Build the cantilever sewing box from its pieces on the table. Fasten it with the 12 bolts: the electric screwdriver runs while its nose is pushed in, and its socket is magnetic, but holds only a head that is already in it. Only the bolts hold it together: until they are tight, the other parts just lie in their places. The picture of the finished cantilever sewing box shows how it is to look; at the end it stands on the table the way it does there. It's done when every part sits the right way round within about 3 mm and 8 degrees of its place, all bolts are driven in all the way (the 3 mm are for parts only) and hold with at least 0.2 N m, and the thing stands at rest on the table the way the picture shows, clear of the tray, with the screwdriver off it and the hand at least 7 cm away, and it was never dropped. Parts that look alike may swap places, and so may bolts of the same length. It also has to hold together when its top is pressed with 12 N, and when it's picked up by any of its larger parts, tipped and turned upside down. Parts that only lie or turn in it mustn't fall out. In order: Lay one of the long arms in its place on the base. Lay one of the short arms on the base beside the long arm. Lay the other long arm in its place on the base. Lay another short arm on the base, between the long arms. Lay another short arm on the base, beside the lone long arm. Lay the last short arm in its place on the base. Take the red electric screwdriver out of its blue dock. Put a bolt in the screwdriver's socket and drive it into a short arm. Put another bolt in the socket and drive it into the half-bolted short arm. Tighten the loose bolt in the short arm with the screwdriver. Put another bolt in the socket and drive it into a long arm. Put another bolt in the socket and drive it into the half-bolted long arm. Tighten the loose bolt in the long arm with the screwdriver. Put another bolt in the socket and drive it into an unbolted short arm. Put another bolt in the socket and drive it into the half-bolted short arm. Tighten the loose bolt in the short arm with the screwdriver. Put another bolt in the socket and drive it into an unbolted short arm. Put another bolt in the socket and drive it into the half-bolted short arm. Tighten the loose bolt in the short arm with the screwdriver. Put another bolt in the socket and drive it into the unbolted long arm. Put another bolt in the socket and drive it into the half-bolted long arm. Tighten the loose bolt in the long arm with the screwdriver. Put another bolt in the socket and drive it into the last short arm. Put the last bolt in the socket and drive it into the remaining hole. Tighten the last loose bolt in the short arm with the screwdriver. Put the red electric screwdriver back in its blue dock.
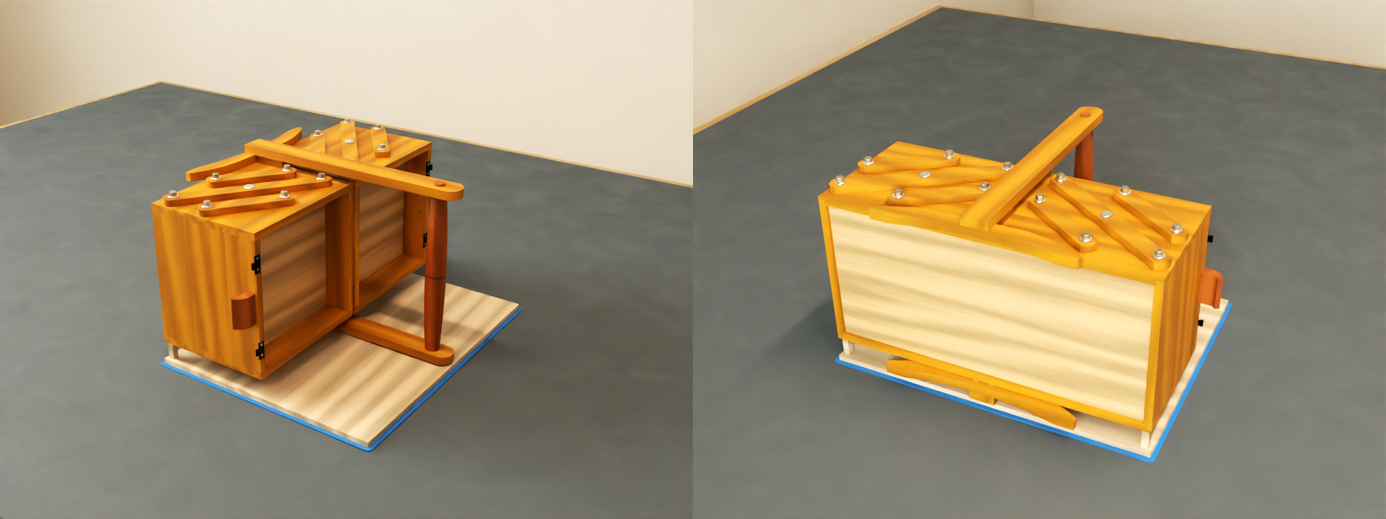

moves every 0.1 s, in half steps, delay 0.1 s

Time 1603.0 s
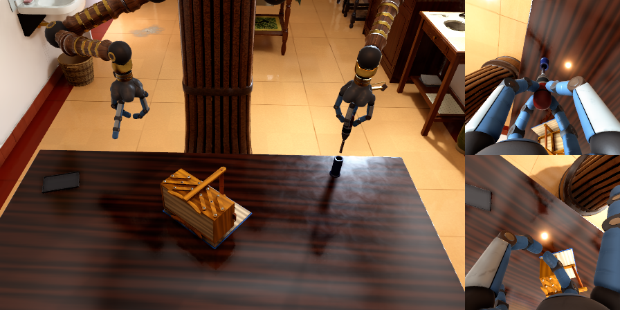C542 R402734570500600500597500477009t500486663i646500657m500514663r354500658e323678637 L620733565497600503587504451028t500523677i522500677m501476678r476500678e655613650

Lt502472482
Lt502472482
Lt502472481
Lt502472481
Lt502472482
Lt502472482
Lt502472482
Lt502472482
Lt502472482
Lt502472481
Lt502472481
Lt502472482
Lt502472482
Lt502472482
Lt502472482
Lt502472482
Lt502472481
Lt502472481
Lt502472482
Lt502472482
Lt502472482
Lt502472482
Lt502472482
Lt502472482
Lt502472481
Lt502472481
Lt502472482
Lt502472482
Lt502472482
Lt502472482
L499502501499500501500t502472482
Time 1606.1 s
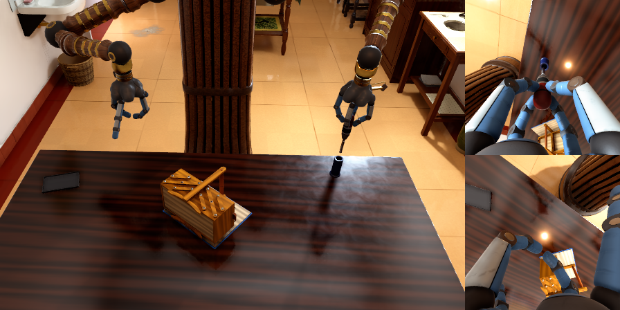C542 R402734570500600500597500477009t500486663i646500657m500514663r354500658e323678637 L620733565497600503587504451028t500523678i522500677m501476678r476500678e655613650

L497518500t502472482
L499534499497500500500t502472481
L499550499t502472481
L499558501t502472482
L499562501t502472482
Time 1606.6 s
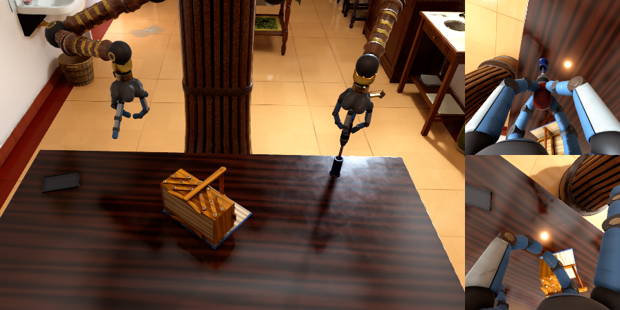C542 R402734570500600500597500477009t500486663i646500657m500514663r354500658e323678637 L620743565496600501587504451028t500523677i522500677m501476678r476500678e655618648

L499558501t502472482
L497552503t502472482
L499546504t502472482
L500538503t502472482
L497528503t502472482
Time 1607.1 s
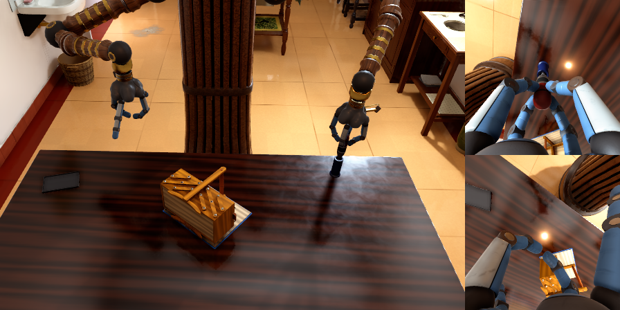C542 R402734570500600500597500477009t500486663i646500657m500514663r354500658e323678637 L620759565496600502587504451028t500523678i522500677m501476678r476500678e656630644

L499518501t502472482
L499510501t502472482m499542470
Lt502472482
Lt502472481
Lt502472482
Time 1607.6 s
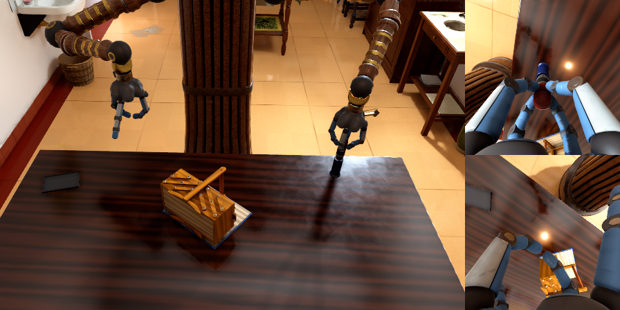C542 R402734570500600500597500477009t500486663i646500657m500514663r354500658e323678637 L620763565496600501587504451028t500523677i522500677m500476678r476500678e656634643

Lt502472482
Lt502472482
Lt502472482
Lt502472482
L500500503t501484491i478500487m500525486r523500488
Lt500498499i497500499m500503499r502500499
Lt500501500i501500500m500499500r499500500
L499502501t500501500i501500500m500499500r499500500
Lt500501499i501500499m500499499r499500499
Lt500502499i502500499m500498499r498500499
Lt500509500i509500500m500492500r492500500
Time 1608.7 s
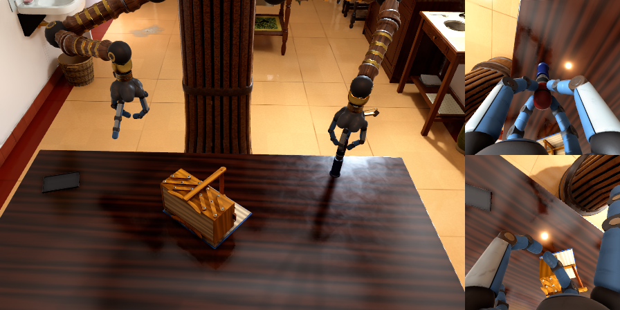C542 R402734570500600500597500477009t500486663i646500657m500514663r354500658e323678637 L620763565496600501587504451033t500526678i525500677m500473678r473500678e656634643

Lt500516501i517500501m500484501r485500501
Lt500516501i518500502m500484501r484500501
Li512500501
Lr495500500
hold
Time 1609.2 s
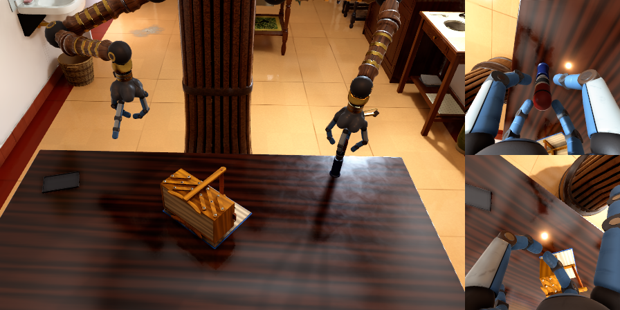C542 R402734570500600500597500477009t500486663i646500657m500514663r354500658e323678637 L620763565496600501587504451069t500544679i544500679m500456679r456500679e656634643

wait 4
L500492503
L500482503
L499468501
L499456501
L499446501
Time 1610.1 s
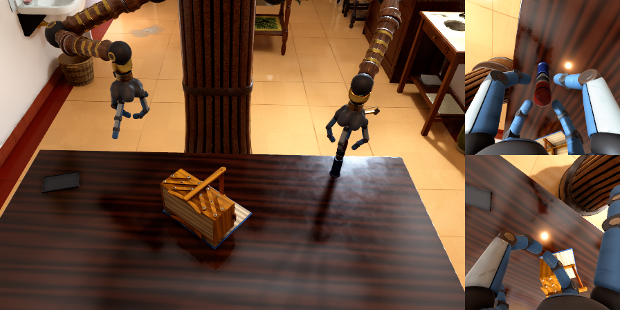C542 R402734570500600500597500477009t500486663i646500657m500514663r354500658e323678637 L620759565496600501587504451070t500545679i545500679m500455679r456500679e656631644

L499444501
L500448503
L497456503
L499470501
L499486501
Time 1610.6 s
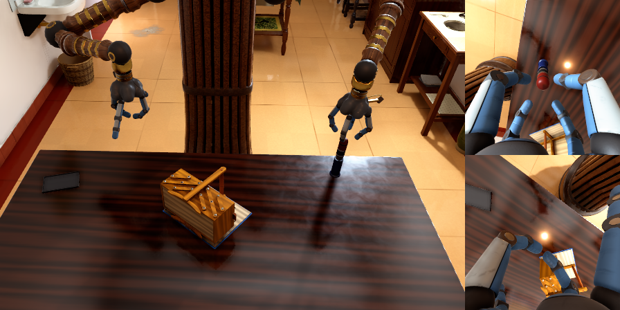C542 R402734570500600500597500477009t500486663i646500657m500514663r354500658e323678637 L620746565497600501587503451070t500545679i545500679m500455679r456500679e656621647

hold
hold
hold
hold
hold
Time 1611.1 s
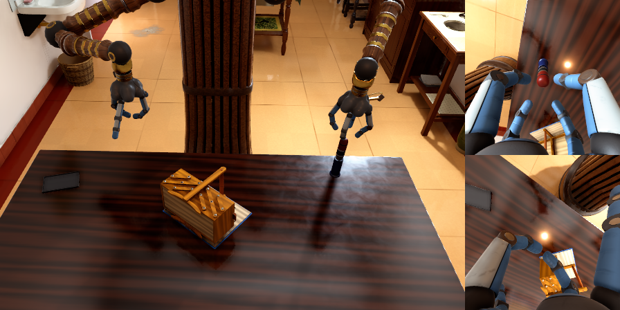C542 R402734570500600500597500477009t500486663i646500657m500514663r354500658e323678637 L620744565496600501587504451070t500545679i545500679m500455679r456500679e656620647

hold
hold
hold
hold
hold
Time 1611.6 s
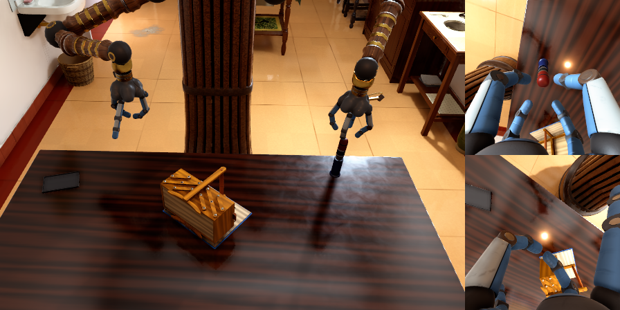C542 R402734570500600500597500477009t500486663i646500657m500514663r354500658e323678637 L620744565496600501587504451070t500545679i545500679m500455679r456500679e656620647

done
